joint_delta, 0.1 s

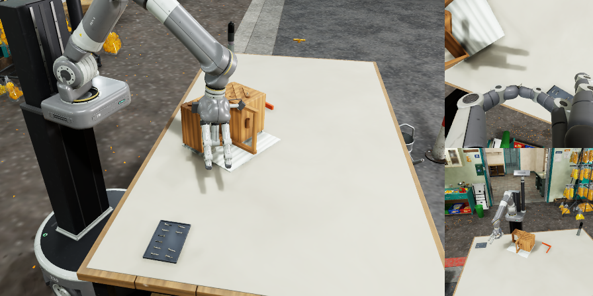R joints -14 32 -19 91 -15 75 18, 621 -24 166, -9 -8 -99, 71 -71 -1, 0, tips 0 -12 158, 30 113 166, 0 8 160, -30 114 165. Torso joints 680. Base. Camera 1168 -934 855, -40 73 -55, 88 48 0

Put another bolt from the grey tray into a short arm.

R488480527492495549458500t500502499i500501499m500498499r500499501 B500500500
